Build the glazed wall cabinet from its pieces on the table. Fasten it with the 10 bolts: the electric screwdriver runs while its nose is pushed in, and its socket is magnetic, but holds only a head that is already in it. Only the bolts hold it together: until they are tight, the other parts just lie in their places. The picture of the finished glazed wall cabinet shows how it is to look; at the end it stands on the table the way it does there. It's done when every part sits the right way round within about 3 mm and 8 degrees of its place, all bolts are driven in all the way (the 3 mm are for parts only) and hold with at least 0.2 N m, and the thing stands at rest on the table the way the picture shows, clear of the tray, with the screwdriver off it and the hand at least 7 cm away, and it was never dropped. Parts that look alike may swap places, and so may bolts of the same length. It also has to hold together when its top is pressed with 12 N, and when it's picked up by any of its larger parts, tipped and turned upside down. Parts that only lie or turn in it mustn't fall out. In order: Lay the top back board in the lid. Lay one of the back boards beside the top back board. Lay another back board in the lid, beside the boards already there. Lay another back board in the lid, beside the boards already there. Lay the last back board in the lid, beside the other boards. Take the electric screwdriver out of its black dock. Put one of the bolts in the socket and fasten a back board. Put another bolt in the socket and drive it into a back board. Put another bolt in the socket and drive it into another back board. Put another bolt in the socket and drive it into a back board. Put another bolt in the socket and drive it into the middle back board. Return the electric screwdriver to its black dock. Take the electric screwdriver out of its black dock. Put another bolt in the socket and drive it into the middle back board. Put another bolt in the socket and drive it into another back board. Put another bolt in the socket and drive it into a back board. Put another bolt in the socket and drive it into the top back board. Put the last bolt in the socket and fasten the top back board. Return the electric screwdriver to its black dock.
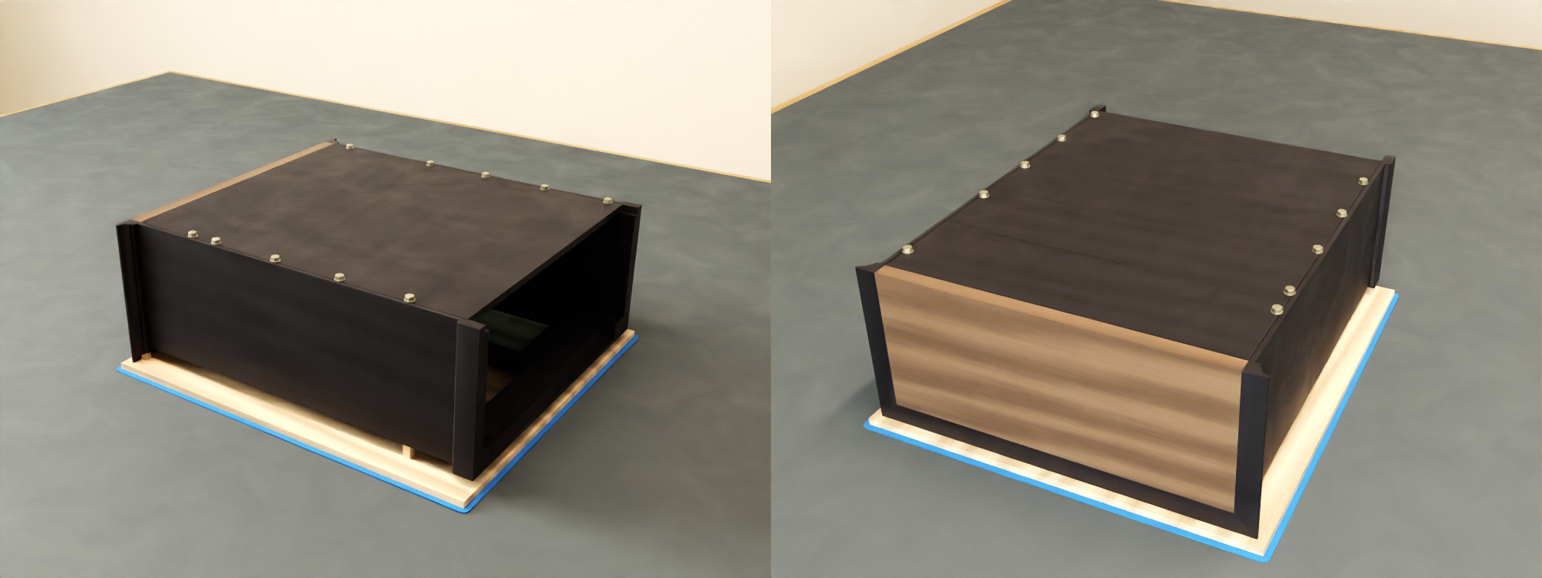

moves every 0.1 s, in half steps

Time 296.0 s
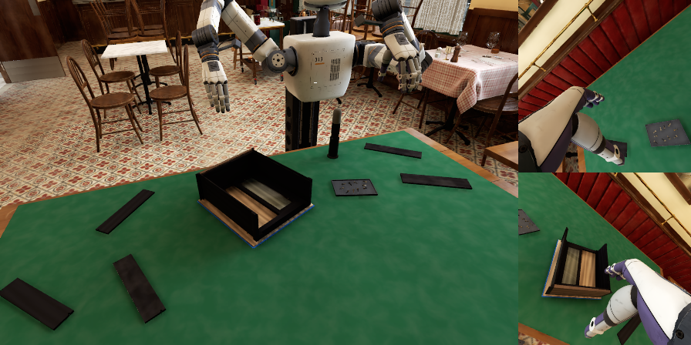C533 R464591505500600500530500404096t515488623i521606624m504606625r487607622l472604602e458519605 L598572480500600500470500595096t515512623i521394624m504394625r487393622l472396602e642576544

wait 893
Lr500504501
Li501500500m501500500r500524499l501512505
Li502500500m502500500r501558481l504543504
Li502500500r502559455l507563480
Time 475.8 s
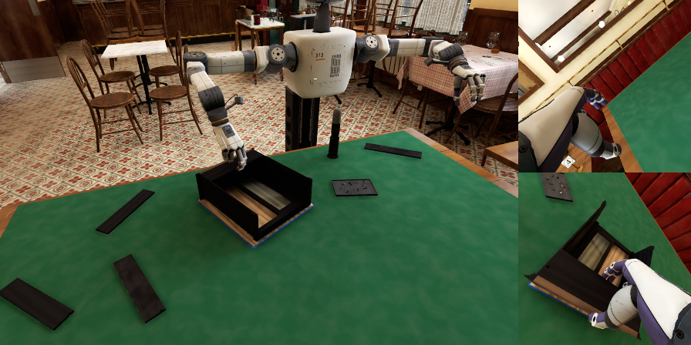C533 R471635481486598515565520427069t515506625i524590625m506590626r490540566l479539560e433574566 L685603518502587450496550587077t515499624i523407626m506407625r490460566l479461560e705582643

Ri500496500
Ri500495500m500495499
Rm500496499
Ri500496500m500495499
hold
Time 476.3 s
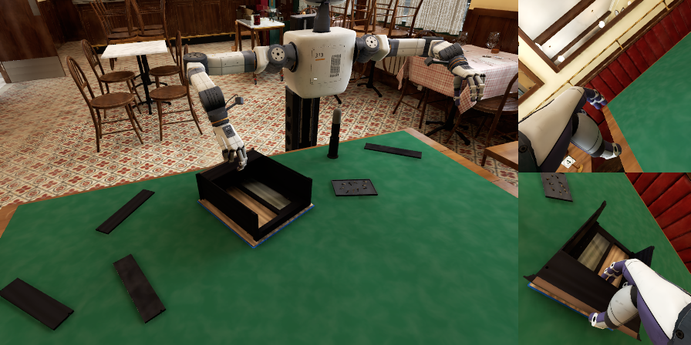C533 R471635480486598515565521427067t515506625i524588625m506588625r490540566l479539560e433575565 L685603518502587450496550587077t515499624i523407626m506407625r490460566l479461560e705582643

Ri500496500
hold
Ri500496500m500495500
hold
hold
hold
hold
Ri500496501
hold
hold
Ri500495500
Rm499495500
hold
hold
Rm500495500
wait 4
Ri499496500
Ri499496499
hold
Rm501495499
Ri500496500
hold
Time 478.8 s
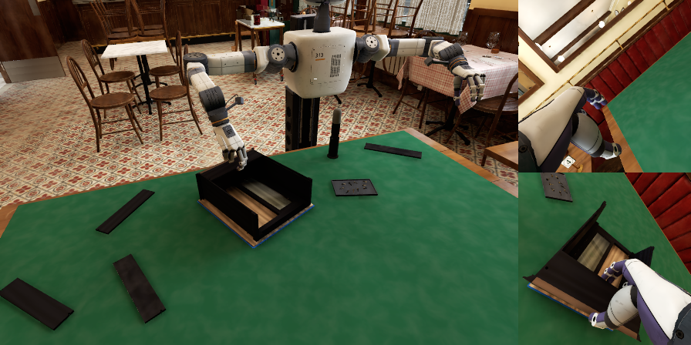C533 R471635480486598515565520427066t515506625i524587625m507587625r490540566l479539560e433575565 L685603518502587450496550587077t515499624i523407626m506407625r490460566l479461560e705582643

hold
hold
hold
hold
Ri500496501m499495500
hold
hold
Ri500496500
hold
hold
Rm500495499
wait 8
Ri500497500
hold
Rm501496500
hold
hold
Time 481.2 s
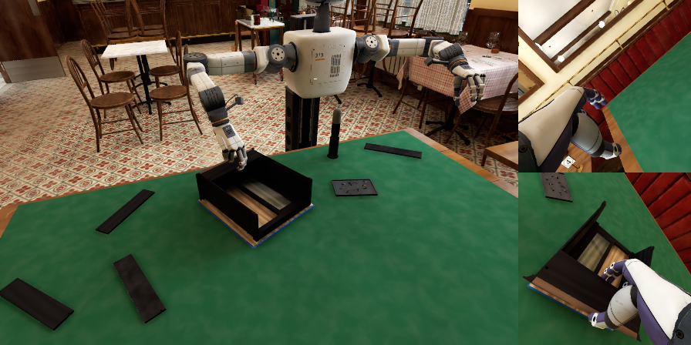C533 R471635480486598515565521427066t515506625i524587625m507587625r490540566l479539560e433575565 L685603518502587450496550587077t515499624i523407626m506407625r490460566l479461560e705582643

hold
hold
Rm499495500
hold
hold
Rm500495499
Ri500496500
hold
hold
hold
hold
hold
Ri499496500
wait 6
R501492498
R507478492i500496500
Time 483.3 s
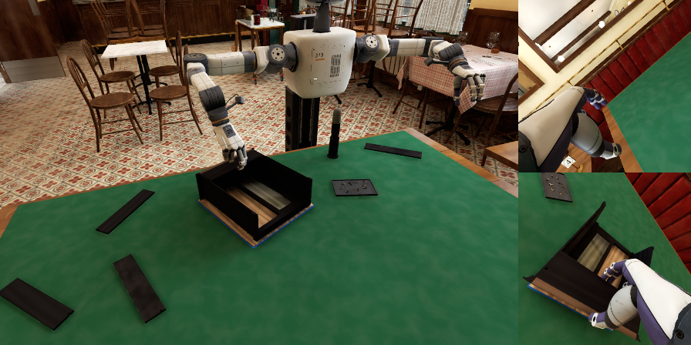C533 R472634480486598516565521427065t515506625i523586625m506586625r490540566l479539560e433575565 L684603518502587450496550587077t515499624i523407626m506407625r490460566l479461560e705582643

R510460488
R507444492i501499500
R504442495i500503500m500503501
R501452498m500504501
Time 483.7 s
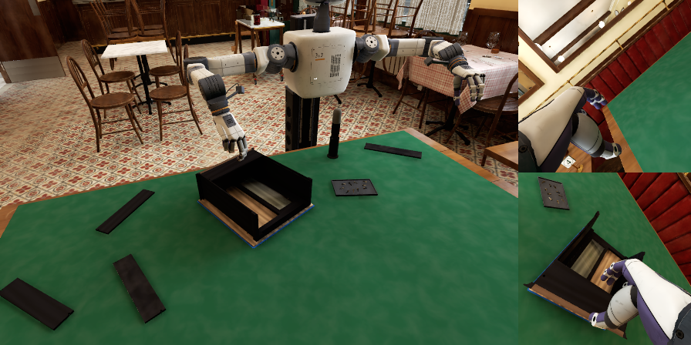C533 R473624478486598515565521427063t515506625i524585625m506584625r490540566l479539560e434578563 L684603518502587450496550587077t515499624i523407626m506407625r490460566l479461560e705582643

R501472498i500503500
Rm500502500
R500498500
hold
hold
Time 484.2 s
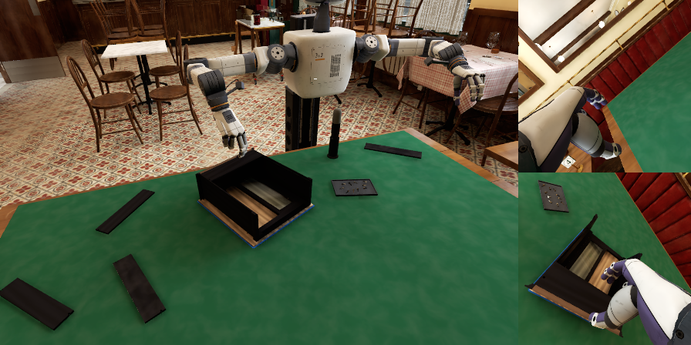C533 R473621478486598516565521427066t515506625i524587625m506587625r490540566l479539560e434578563 L684603518502587450496550587077t515499624i523407626m506407625r490460566l479461560e705582643

R500500500
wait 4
B500498500
B500491500
B500478500
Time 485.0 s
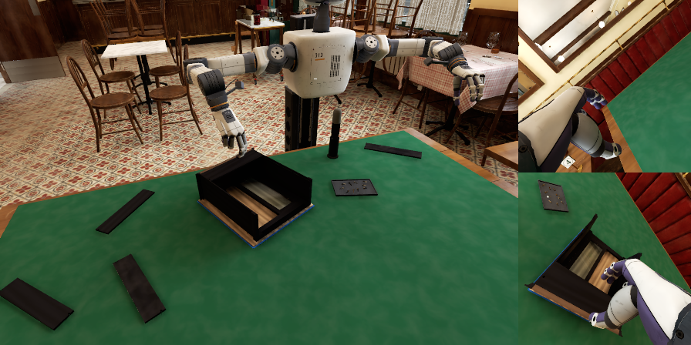C533 R472621478486598516565521427066t515506625i524587625m506587625r490540566l479539560e433578562 L684603518502587450496550587077t515499624i523407626m506407625r490460566l479461560e703582642

B500463500
B500451500
B500444500
B500439500
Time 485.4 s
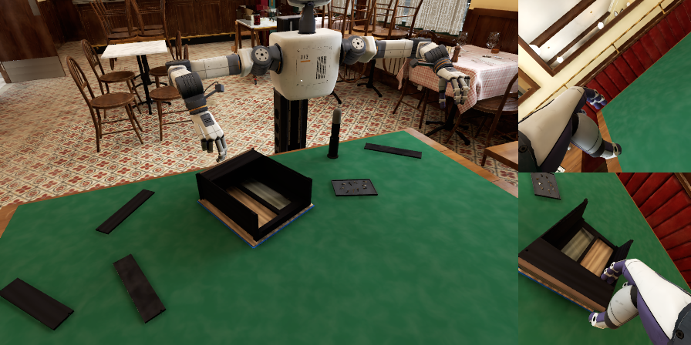C533 R453621472486598516565521427066t515506625i524587625m506587625r490540566l479539560e415578556 L665603512502587450497550587077t515499624i523407626m506407625r490460566l479461560e685582637

B500439500
B500443500
B500450499
B500460499
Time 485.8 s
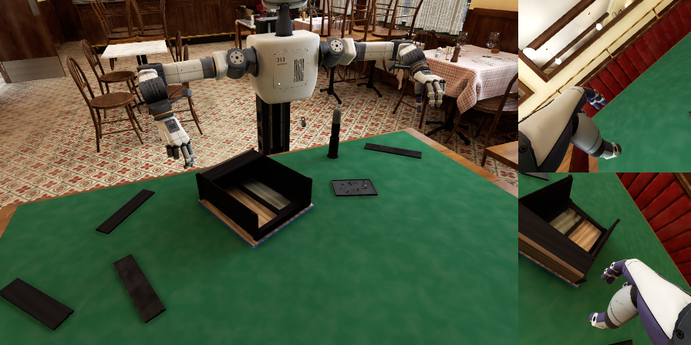C533 R429622464486598516565521427066t515506625i524587625m506587625r490540566l479539560e391578549 L640602504502587450497550587077t515499624i523407626m506407625r490460566l479461560e661582629

B500471500
B500486500
hold
hold
